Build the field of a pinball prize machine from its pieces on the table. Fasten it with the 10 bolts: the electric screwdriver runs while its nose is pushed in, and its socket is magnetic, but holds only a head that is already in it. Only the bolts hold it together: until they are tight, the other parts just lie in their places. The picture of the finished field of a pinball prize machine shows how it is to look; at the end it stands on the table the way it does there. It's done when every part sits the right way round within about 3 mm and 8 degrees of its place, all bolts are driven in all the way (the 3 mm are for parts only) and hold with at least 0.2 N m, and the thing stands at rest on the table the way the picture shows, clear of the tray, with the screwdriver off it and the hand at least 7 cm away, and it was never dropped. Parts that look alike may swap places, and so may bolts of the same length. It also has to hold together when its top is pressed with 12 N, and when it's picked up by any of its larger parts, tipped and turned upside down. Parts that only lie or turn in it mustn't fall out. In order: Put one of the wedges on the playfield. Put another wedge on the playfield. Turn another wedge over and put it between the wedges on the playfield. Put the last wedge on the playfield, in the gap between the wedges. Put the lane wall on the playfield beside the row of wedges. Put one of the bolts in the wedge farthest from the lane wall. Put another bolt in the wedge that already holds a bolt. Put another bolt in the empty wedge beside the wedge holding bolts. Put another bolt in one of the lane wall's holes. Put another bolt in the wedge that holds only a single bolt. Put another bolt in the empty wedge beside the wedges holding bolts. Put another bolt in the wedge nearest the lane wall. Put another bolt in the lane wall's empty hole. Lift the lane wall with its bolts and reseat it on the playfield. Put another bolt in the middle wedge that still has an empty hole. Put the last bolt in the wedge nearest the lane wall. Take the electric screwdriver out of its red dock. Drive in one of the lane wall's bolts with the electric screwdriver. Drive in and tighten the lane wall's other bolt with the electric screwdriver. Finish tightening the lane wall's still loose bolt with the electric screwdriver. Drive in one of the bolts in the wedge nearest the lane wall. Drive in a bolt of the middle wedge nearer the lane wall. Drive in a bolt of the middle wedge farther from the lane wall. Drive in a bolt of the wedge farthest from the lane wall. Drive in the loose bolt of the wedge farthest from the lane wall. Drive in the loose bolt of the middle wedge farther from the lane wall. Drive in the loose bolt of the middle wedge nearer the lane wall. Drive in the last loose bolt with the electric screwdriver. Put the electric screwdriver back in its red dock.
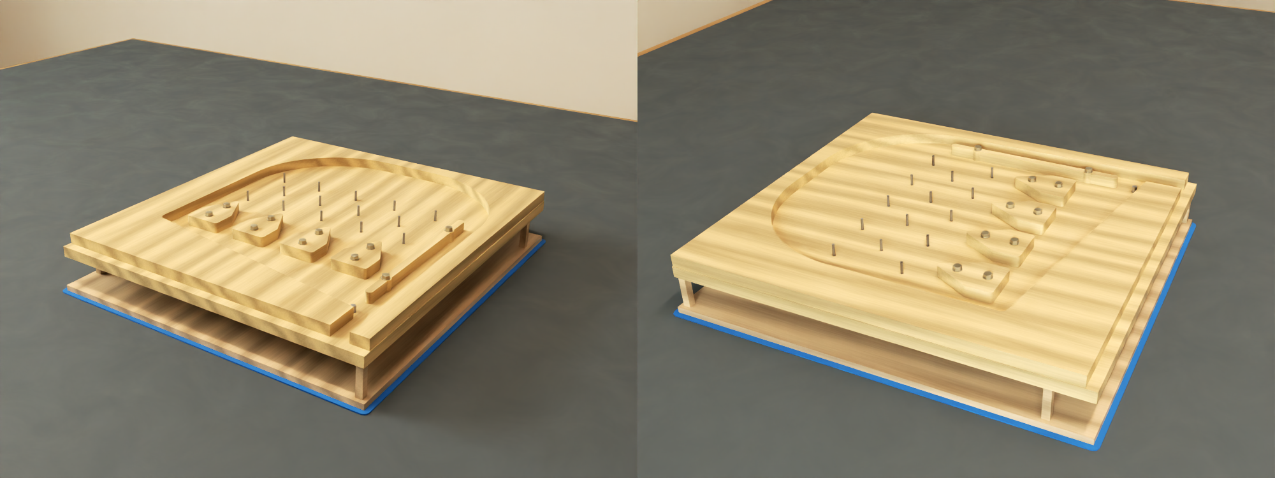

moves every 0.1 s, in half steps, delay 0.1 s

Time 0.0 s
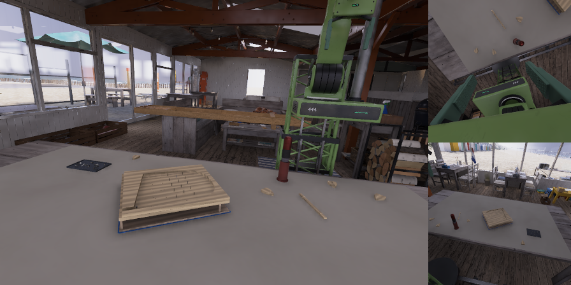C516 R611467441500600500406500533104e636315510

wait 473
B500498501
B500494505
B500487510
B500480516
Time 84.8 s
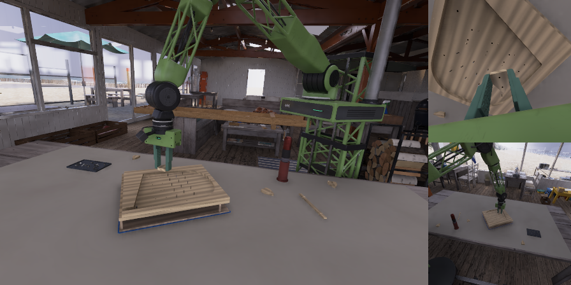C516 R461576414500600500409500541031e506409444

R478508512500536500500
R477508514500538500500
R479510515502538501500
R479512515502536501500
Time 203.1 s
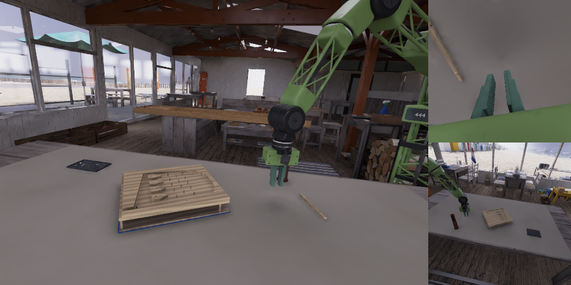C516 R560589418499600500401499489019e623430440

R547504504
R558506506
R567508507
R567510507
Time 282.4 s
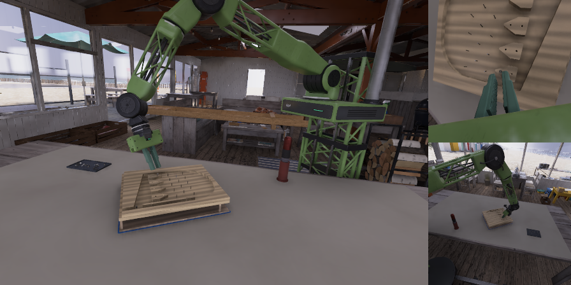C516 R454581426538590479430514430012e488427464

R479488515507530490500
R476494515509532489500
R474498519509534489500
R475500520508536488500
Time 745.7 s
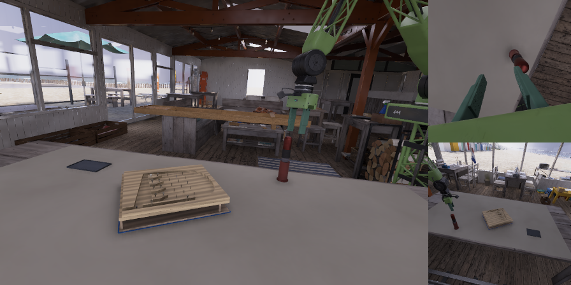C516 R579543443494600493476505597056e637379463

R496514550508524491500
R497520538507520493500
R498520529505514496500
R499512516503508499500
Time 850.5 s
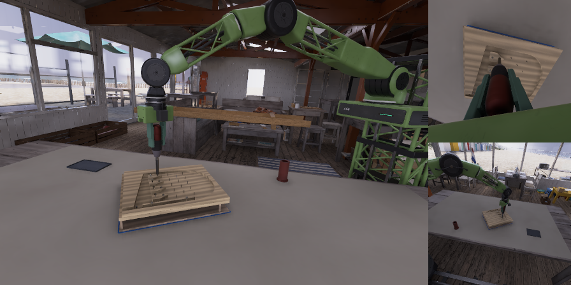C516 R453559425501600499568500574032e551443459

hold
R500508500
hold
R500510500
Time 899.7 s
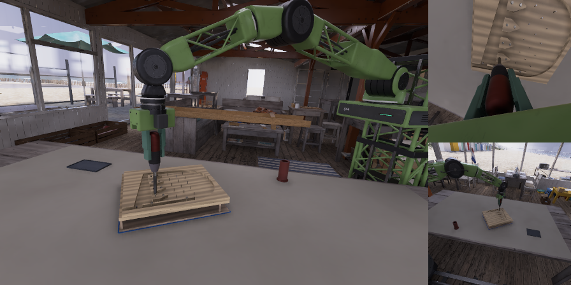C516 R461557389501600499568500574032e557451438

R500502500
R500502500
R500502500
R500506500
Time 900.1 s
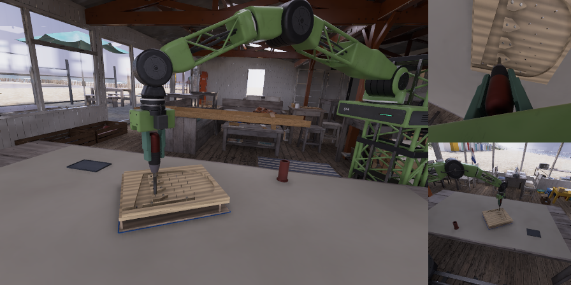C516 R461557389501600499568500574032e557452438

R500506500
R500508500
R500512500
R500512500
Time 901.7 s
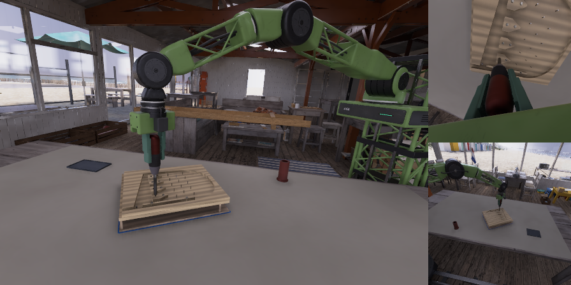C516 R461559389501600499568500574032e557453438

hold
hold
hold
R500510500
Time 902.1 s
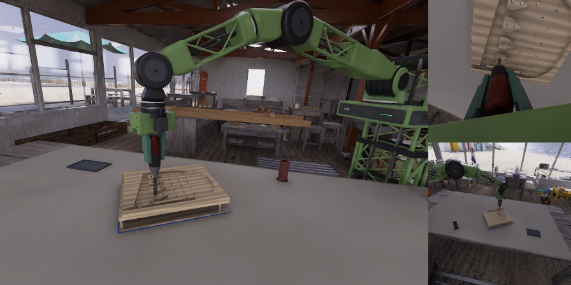C516 R461559389501600499568500574032e557453438

hold
hold
hold
hold
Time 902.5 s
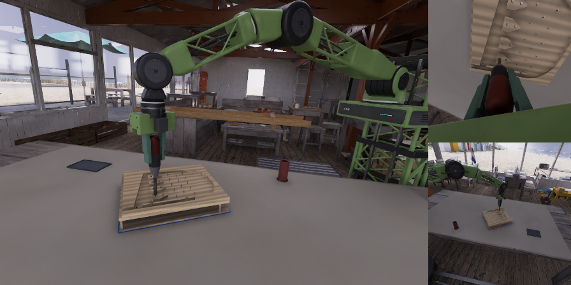C516 R461559389501600499568500574032e557453438

R500510500
hold
hold
hold
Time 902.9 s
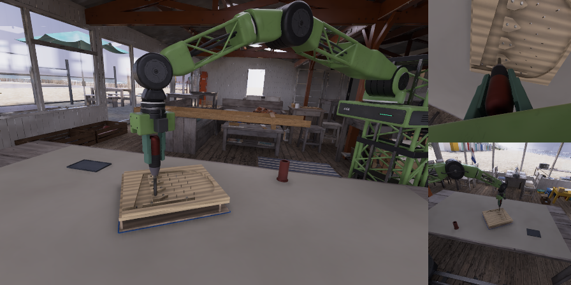C516 R461559389501600499568500574032e557454438

hold
hold
R500510500
hold
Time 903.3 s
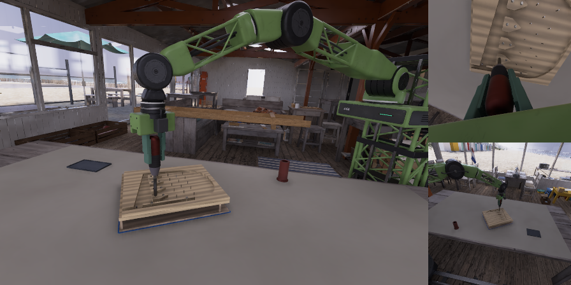C516 R461560389501600499568500574032e557454438

hold
hold
hold
hold
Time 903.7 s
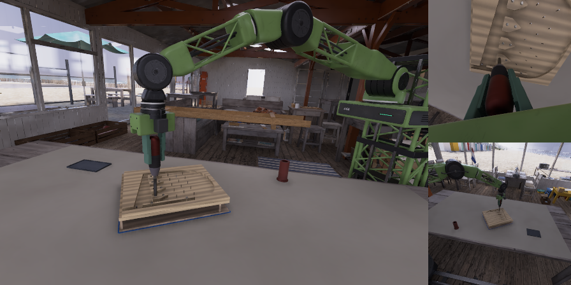C516 R461560389501600499568500574032e557454438

R500510500
hold
hold
hold
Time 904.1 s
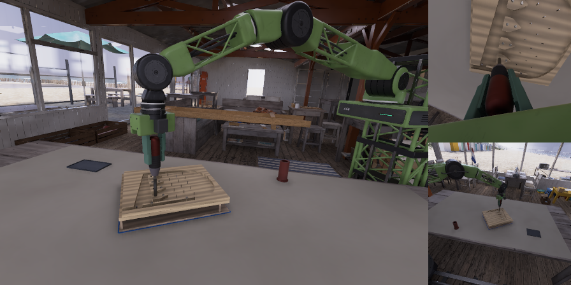C516 R461560389501600499568500574032e557454438

hold
hold
R500510500
hold
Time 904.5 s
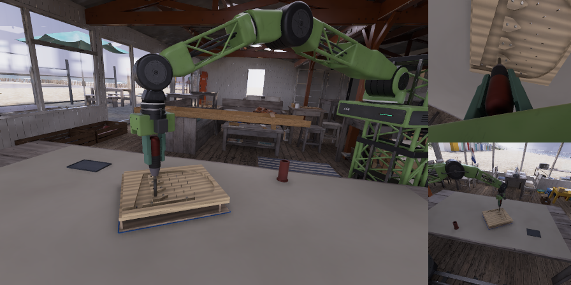C516 R461560389501600499568500574032e557454438

hold
hold
hold
hold
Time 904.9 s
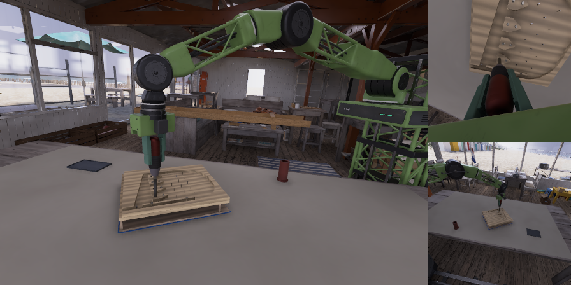C516 R461560389501600499567500574032e557454438

hold
hold
hold
hold
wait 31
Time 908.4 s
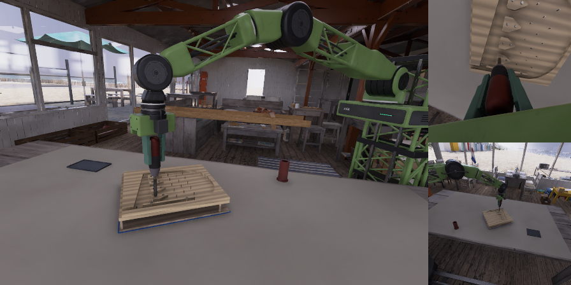C516 R461560389501600499568500574032e557454438

hold
hold
hold
hold
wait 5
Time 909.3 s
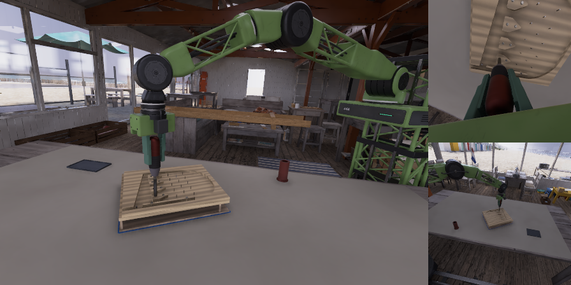C516 R461560389501600499568500574032e557454438

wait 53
R500504500
R500498500
R500492500
R500488500
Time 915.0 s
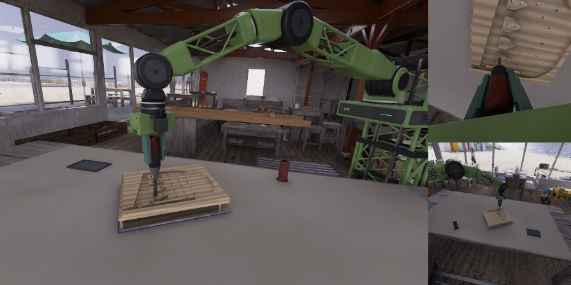C516 R461559389501600499568500574032e557453438

R500482500
R500480500
R500480500
R500476500
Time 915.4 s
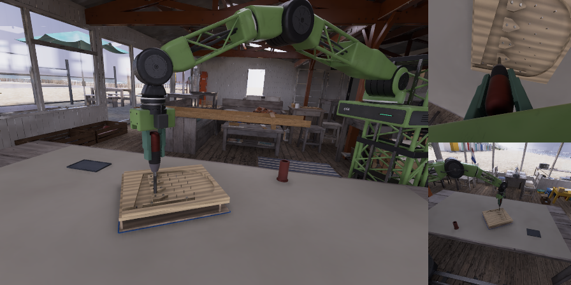C516 R461557389501600499568500574032e557451438

R500470500
R500470500
R500478500
hold
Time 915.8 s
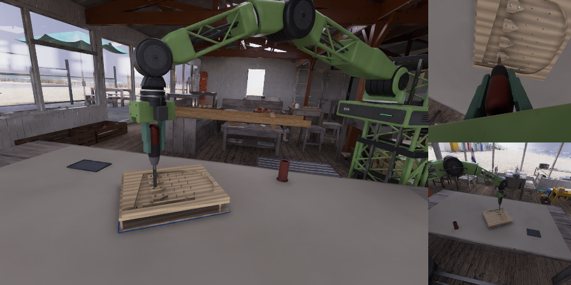C516 R461551389500600499568501574032e558448439

hold
hold
hold
hold
B495503498
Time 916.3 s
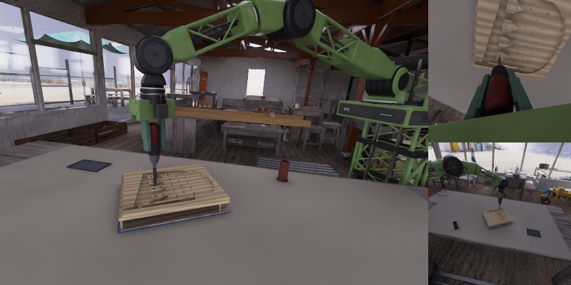C516 R461550389501600499568500574032e558447439

B484508493
B471514487
B460519482
B452522479
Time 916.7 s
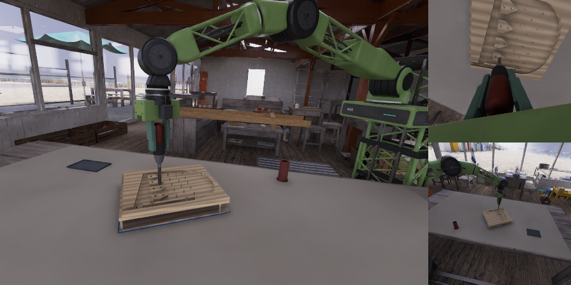C516 R465551393501600499569500572032e563448440

B446524476
B442524475
B441523474
B443521475
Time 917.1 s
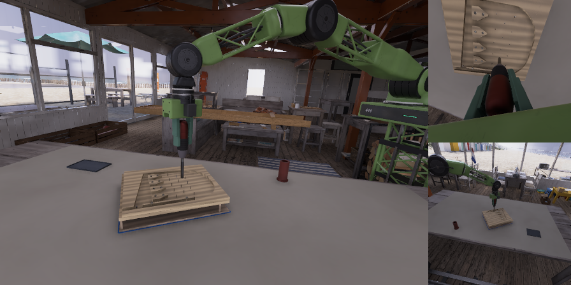C516 R481551406501600499574500567032e582447447

B449518478
B457515482
B468510486
B480506491
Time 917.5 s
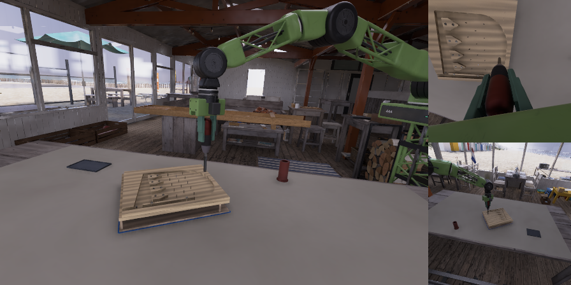C516 R498550419500600499578501562032e601447453

hold
hold
hold
hold
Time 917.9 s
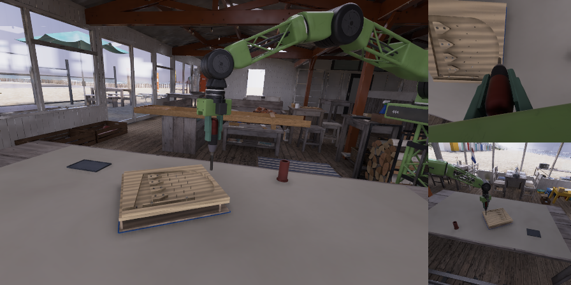C516 R502551422500600499579500561032e606447454

hold
hold
hold
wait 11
R506498502
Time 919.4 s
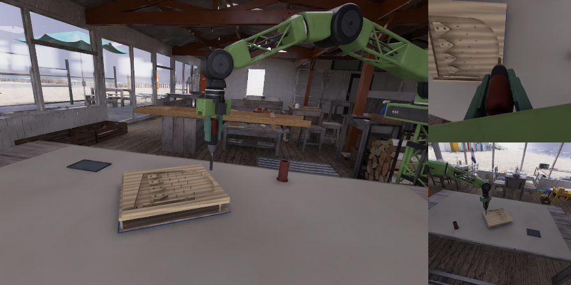C516 R501551422500600499579500561032e606447454

R519496508
R537494517500502500500
R554492523
R571492530500502500500
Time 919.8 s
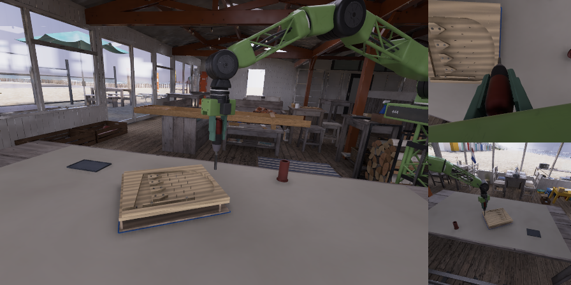C516 R507550424500600499580501560032e607441455

R587490535
R595488540501504498500
R600488541501504498500
R602490542501504498500
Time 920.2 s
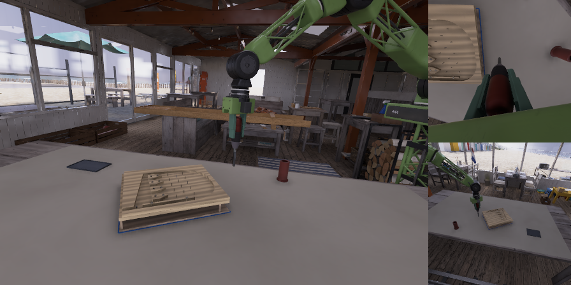C516 R525549432500600499581501559032e614419458

R602490542501504498500
R600490541501504498500
R600490541
R602490542501504498500
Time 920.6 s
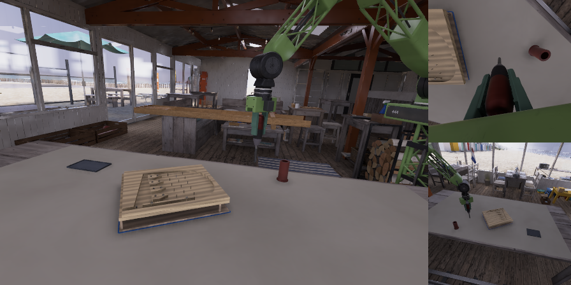C516 R546548441500600499582501557032e622401462

R602490542
R596492539501504498500
R586492537
R573494531
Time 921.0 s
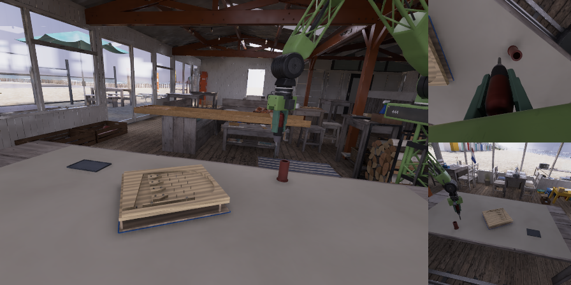C516 R567546450500600499584501555032e630388466

R560494525500502500500
R541496517
R519496508
hold
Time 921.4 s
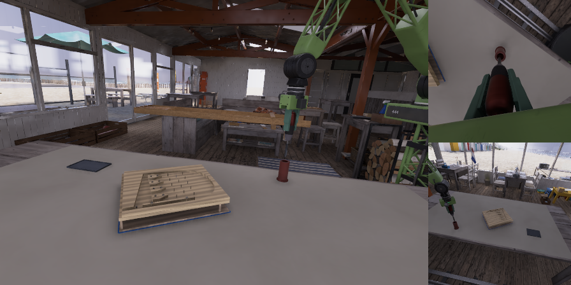C516 R579545454499600499584501554032e634381469

hold
R500498500
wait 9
R500504500
R500514500
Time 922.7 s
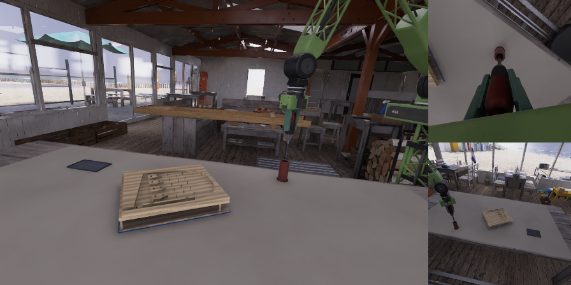C516 R579545454500600500584501554032e634381469

R500528500
R500538500
R502546501
R500552500
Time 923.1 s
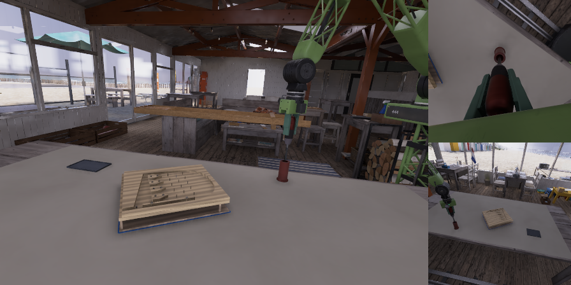C516 R579551454500600500584500554032e632385468

R500552500499502497500
R500550500
R499540502500500500500
R500532500
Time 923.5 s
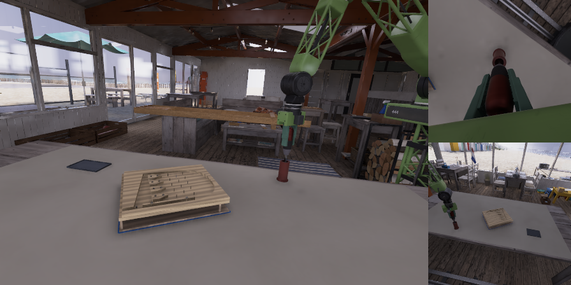C516 R579562454501600499585499553032e626394467

R500524500
R500520500
R500516500
R500512500
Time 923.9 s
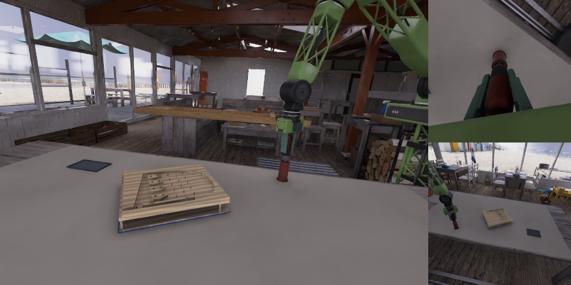C516 R579568454501600499585500553032e623398466

R500508500
hold
hold
hold
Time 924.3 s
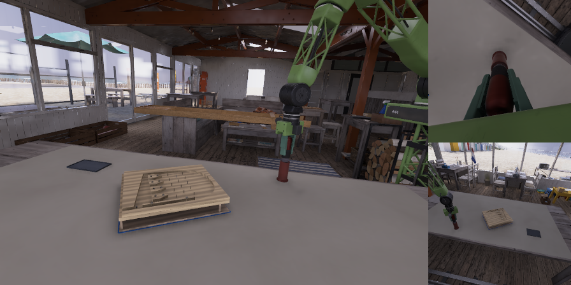C516 R579571454501600499585500553032e622400466

hold
R500500500500500500524
hold
hold
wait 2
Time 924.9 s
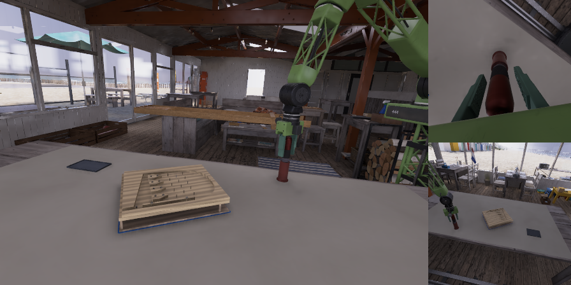C516 R579571454501600499585500553056e622400466

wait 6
R500492500
R500482500
R500466500
R500450500
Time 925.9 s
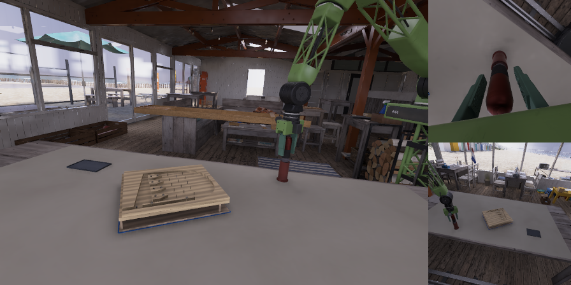C516 R579569454501600499585500553056e623399466

R500436500
R500428500
R500432500
R500442500
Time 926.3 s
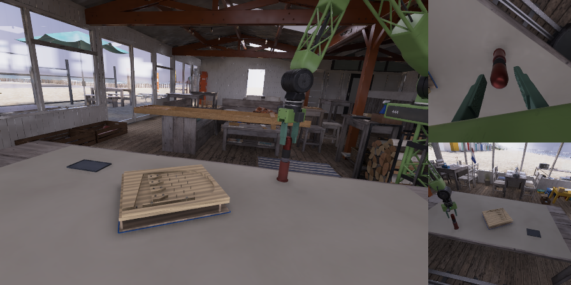C516 R579556454501600499585500553056e629389468

R500464500
hold
hold
hold
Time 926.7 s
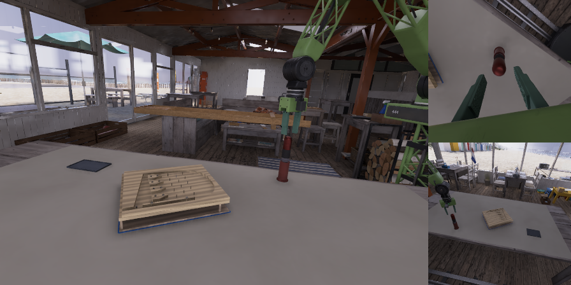C516 R579548455501600499585500553056e633383469

hold
hold
hold
hold
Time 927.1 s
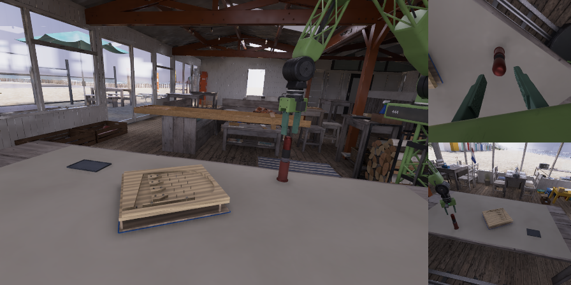C516 R579548454501600500585500553056e633383469

hold
hold
hold
hold
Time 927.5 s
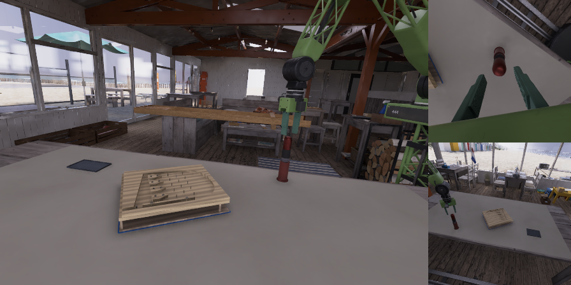C516 R579548454501600499585500553056e633383469

done
